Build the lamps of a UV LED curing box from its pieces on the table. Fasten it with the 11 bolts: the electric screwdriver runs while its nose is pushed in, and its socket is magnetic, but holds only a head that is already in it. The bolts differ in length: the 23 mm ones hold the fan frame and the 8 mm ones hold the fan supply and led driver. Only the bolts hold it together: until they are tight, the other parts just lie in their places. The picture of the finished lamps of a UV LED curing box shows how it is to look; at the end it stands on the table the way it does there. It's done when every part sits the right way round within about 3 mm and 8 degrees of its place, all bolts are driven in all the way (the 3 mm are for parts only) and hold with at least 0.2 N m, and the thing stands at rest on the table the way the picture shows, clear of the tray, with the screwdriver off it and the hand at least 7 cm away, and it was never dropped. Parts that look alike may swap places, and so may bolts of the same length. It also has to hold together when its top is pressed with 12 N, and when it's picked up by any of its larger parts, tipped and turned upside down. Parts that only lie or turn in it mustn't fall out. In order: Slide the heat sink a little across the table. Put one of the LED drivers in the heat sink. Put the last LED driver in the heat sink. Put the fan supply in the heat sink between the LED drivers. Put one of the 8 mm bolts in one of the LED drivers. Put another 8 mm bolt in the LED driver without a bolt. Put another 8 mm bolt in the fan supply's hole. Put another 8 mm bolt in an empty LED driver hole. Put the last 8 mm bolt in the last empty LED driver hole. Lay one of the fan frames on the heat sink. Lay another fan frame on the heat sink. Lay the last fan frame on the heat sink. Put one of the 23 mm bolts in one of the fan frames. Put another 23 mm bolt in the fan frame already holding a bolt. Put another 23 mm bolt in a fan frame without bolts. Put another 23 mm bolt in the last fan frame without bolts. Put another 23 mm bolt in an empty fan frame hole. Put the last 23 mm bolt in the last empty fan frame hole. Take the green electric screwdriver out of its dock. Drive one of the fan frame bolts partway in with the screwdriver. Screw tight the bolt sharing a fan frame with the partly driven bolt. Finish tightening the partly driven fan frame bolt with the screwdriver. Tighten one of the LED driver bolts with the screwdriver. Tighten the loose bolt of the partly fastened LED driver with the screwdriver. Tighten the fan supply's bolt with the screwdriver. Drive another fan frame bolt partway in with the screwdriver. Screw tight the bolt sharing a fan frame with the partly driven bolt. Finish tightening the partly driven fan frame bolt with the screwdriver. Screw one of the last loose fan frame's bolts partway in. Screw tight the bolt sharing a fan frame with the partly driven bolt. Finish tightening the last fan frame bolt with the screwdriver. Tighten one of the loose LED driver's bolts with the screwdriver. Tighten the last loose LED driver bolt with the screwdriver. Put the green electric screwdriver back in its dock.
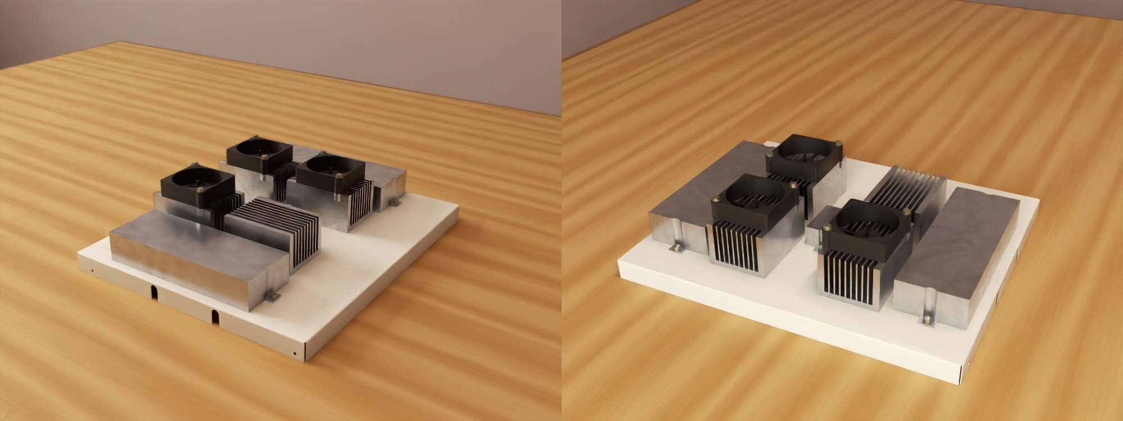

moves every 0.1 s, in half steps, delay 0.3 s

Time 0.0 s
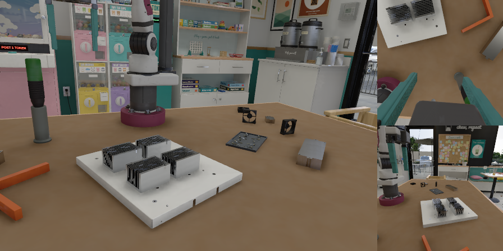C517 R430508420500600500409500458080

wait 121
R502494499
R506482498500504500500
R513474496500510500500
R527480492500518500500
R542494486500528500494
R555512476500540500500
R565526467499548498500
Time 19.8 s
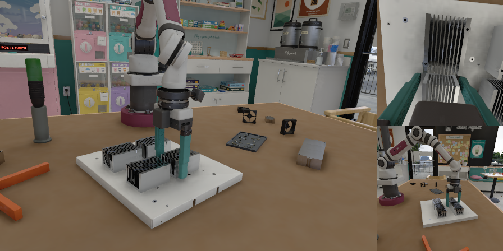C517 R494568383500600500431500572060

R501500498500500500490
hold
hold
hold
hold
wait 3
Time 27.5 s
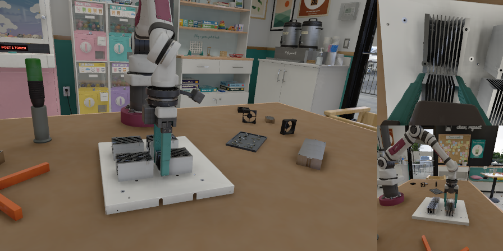C517 R489568385500600500466500594052

hold
hold
hold
hold
hold
hold
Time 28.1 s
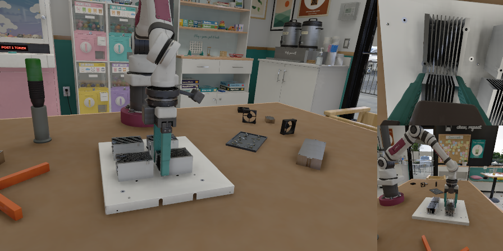C517 R489568385500600500466500594053

hold
hold
hold
hold
hold
hold
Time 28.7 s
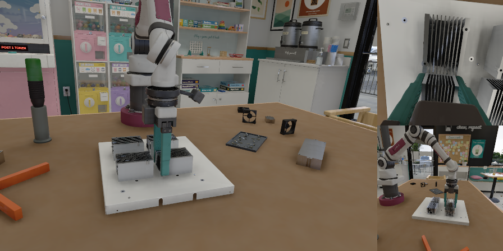C517 R489568385500600500466500594053

hold
R500504500500502500519
hold
R501504502500500500500
hold
R500496500
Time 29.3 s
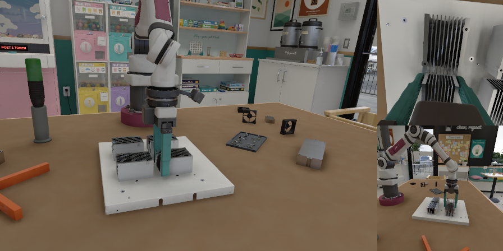C517 R489569385501600500467500594064

R499480498
R498466499
R498456499
R496454499
R489460497
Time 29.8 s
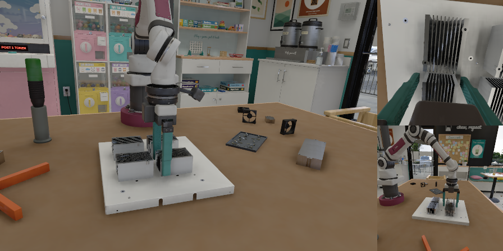C517 R489565385501600500467500594072

R478468496501498502500
R458474491501492502500
R435476485499486502500
R413480481498482501500
R401480481498476501504
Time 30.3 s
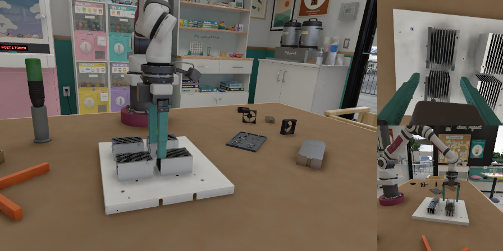C517 R485556384500600500465500594072

R394480480498472501500
R394484480496468499500
R393488483493464498500
R392492487493462498500
R393498489491460498500
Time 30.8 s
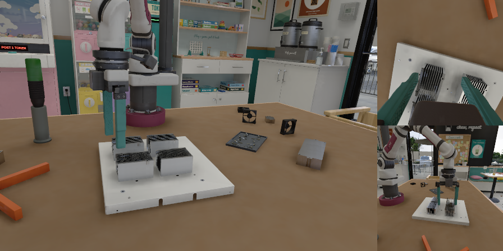C517 R462551380501600498447502585076

R396502492489456497500
R398502494485454498500
R399504496481454499500
R399508502478454502500
R398510506474454505500
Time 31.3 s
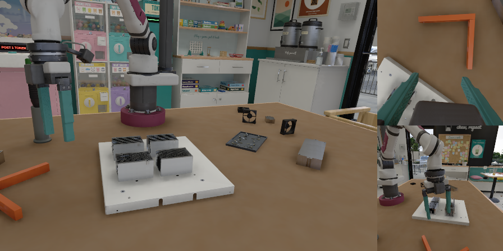C517 R434549377507599491421511560076

R398512508473454508500
R400512508470456511500
R405510509469462515500
R412508513470470519500
R423504520473478520500
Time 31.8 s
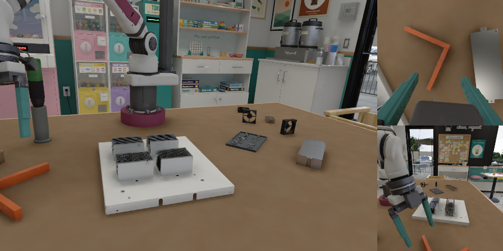C517 R407552378512596474403517519076

R434500525476488519500
R452502528482500516500
R468508528489508512500
R483520520495510505500
R493526506499508502500
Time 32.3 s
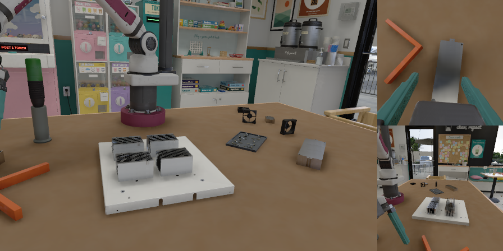C517 R387553383505589454400503496076

R499524498
R501518496
hold
hold
hold
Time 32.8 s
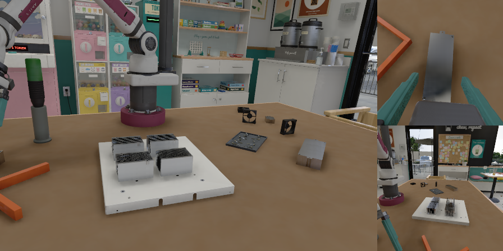C517 R384559385499587450400500502076

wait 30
R501500498
R501500489
R502502479
R503514468
R504530463
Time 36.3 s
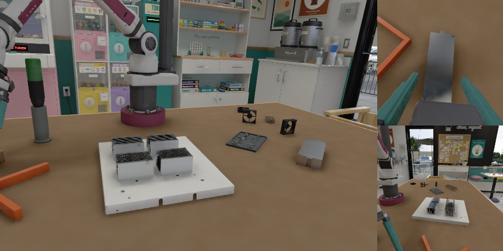C517 R384559385499587450400500502076

R501538468
R502540477
R499538484
R498534486
R497526490
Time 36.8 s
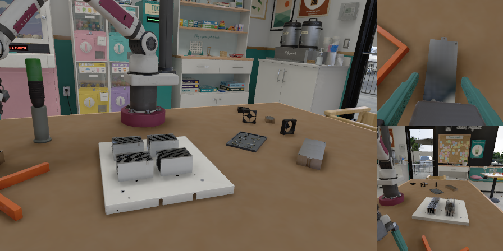C517 R385566377499587451400500502076

R498516494
R499506496
R499502498
R499504498
hold
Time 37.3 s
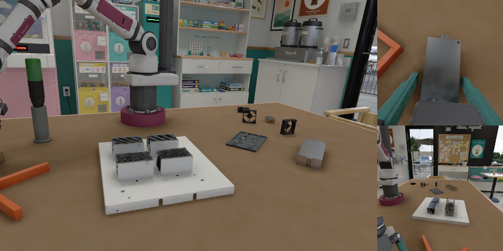C517 R384572375499587451400500502076

R499504498
R500504500500500500460
R500502500500500500460
R500500500500500500460
R500500500500500500460
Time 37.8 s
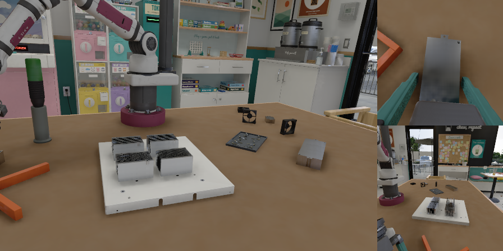C517 R384573374499587450400500502076

R502500499500500500490
R502500499500500500490
R502500499500500500490
hold
hold
R500500500500500500500
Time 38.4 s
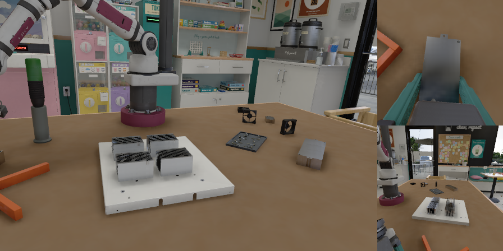C517 R384573374499587450400500502059

hold
hold
hold
hold
hold
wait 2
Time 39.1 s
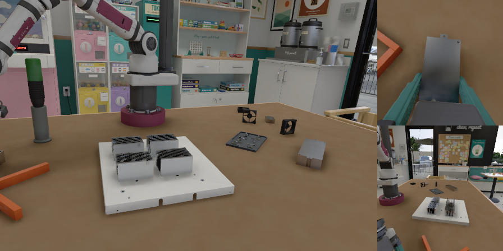C517 R384573374499587450400500502059

hold
hold
hold
hold
hold
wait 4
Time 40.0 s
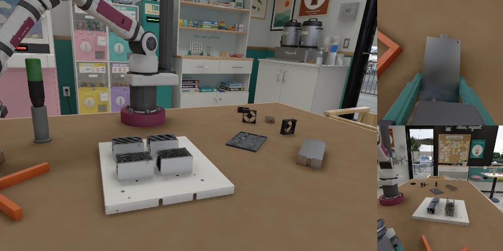C517 R384573374499586450400500502059

R500494500
R501478502
R506458500501500498500
R521440500503502489500
R541434499509506479500
R565434502514508469500
R585440505520510461500
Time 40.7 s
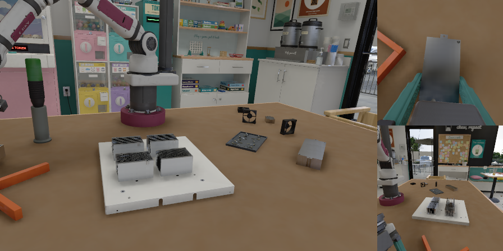C517 R385568374500587451400501503059

R593446507523514458500
R593452507527516457500
R593454507531516456500
R594456508533516457500
R598456509535516461500
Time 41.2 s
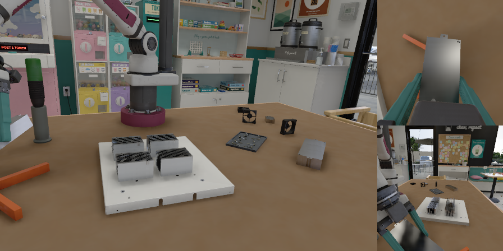C517 R407552376526591467407533517059

R598456509537518462500
R599456513540518466500
R598458516543518467500
R599458513546518470500
R601458513546520472500
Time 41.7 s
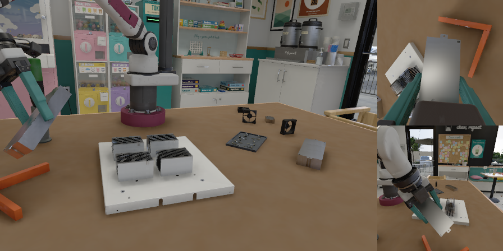C517 R430543378550586487424550542059

R604460514549520476500
R604466516550520477500
R607470517551518481500
R607474517549518484500
R604480514550518486500
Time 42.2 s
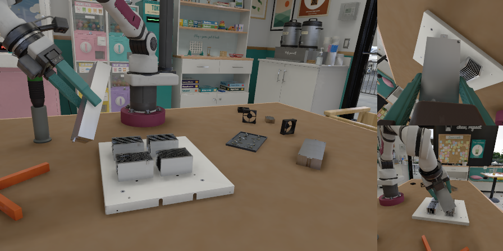C517 R456533382568573510445541573059

R596490510546518487500
R581504508538514489500
R562518507529510492500
R541530505519508494500
R525534501512506497500
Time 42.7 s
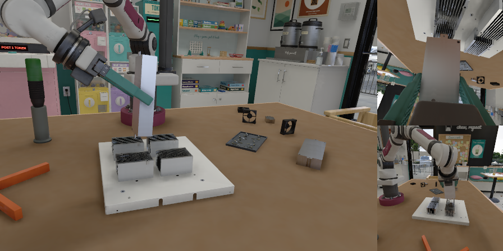C517 R482529385579556526462511592059

R512526499
R504516499
R500506500
hold
hold
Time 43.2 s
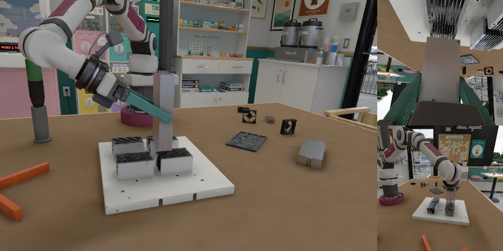C517 R490537386581551529466500594059

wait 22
R500498500
R499500498501500498500
R499502498
R499504498
R500504500
R500506500
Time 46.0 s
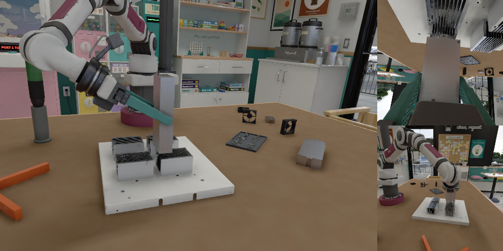C517 R490538386582550529466500594059

R498506499
R498504499
R498502501
R500502500
hold
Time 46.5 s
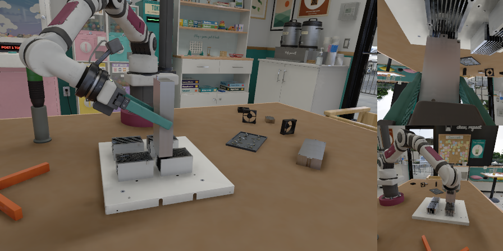C517 R490540386582550529466500594059

R500500500
R501500502
R501500502
R500500500
R498500499
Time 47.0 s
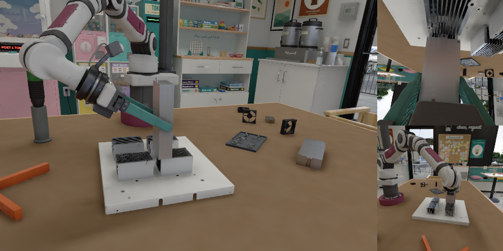C517 R490541386582550529466500594059

hold
hold
hold
hold
hold
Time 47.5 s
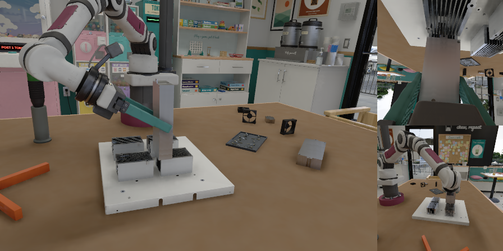C517 R490541386582549529466500594059

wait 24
R500504500499498502516
hold
hold
hold
R498496499
R489484497
R477472494
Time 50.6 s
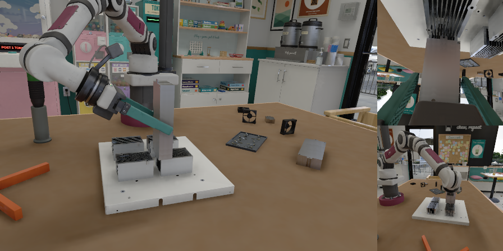C517 R490542386581550530466500594075

R470466490
R468464488
R468458488501500502500
R470452488500500508500
R478444490498498521500
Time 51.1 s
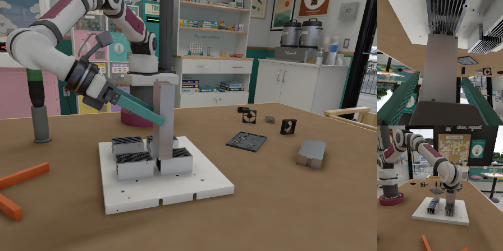C517 R484535384581550530466500594075

R490440495495494535500
R504442499493494548500
R511450503493494554500
R516460506491494557500
R521468509489492557500
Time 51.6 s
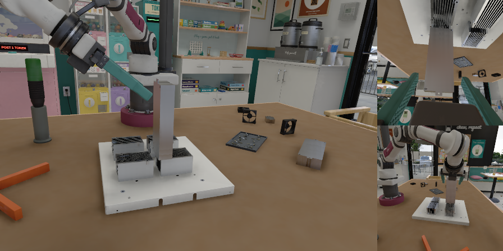C517 R480523382570565530464496593075

R524472512487492558500
R524476512487494558500
R526482511485496556500
R526486511485494556500
R526490511485494556500
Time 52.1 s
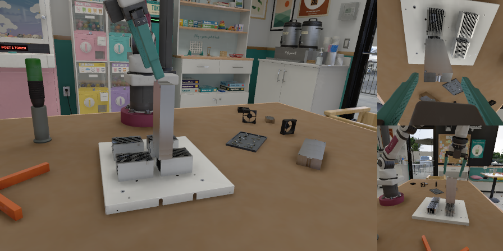C517 R485513384527593525464486592075

R526494511483496557500
R528498511481494556500
R527500509481494556500
R527504509481494556500
R527508509478494554500
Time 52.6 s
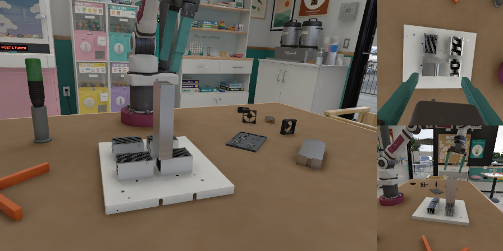C517 R492511387476597511469482593075

R527512509478494554500
R527516509476494555500
R526522509476494553500
R525528507476492553500
R523532506476492553500
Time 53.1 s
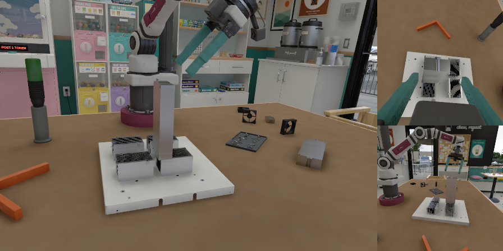C517 R499513389433574492472486595075

R521534507473492551500
R518540505473490549500
R511546503474490547500
R497548497478492540500
R485546492484494530500
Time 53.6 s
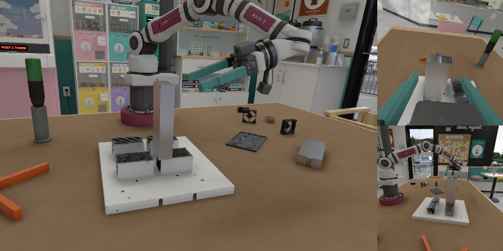C517 R505523391408527472470495595075

R474540489491496519500
R468530488496498509500
R473518491499500502500
R481510493
R491504496
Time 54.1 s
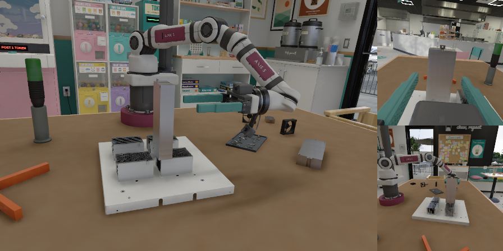C517 R501533389406501466466500594075

hold
hold
hold
hold
hold
hold
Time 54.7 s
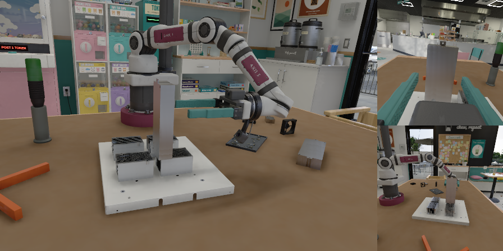C517 R498535388406500467467500594075

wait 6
R499500498
R491504496
R479510493
R471514492
R466516489
R470512490
R479510493
R488506495
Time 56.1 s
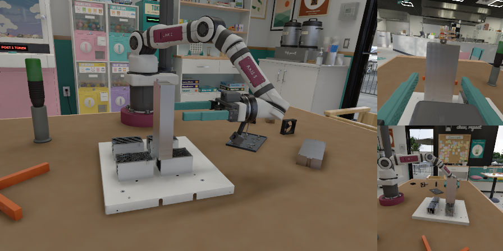C517 R494537387406500466466500594075

R493504498
hold
R498500499
hold
R498502501
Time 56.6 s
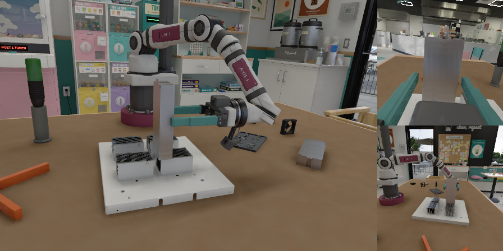C517 R489539385406500467467500594075

R498502501
hold
hold
hold
hold
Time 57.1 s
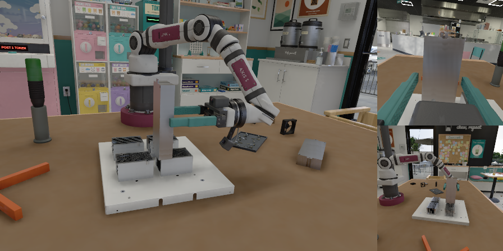C517 R489539385406501466466500594075

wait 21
R500502500
hold
hold
hold
hold
hold
hold
hold
hold
hold
hold
hold
hold
R500500500500500500460
R500500500500500500460
R500500500500500500460
R500500500500500500460
R500500500500500500490
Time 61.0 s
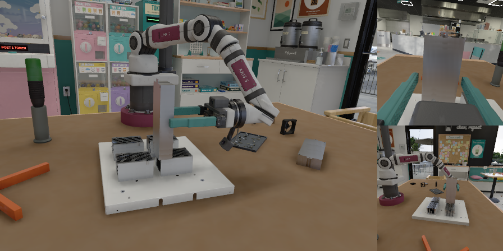C517 R489540385406501466466500594075

R500500500500500500490
R500500500500500500490
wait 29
R501488502
R501472502
R499464498502500493500
R500466492504502486500
R498476486509502474500
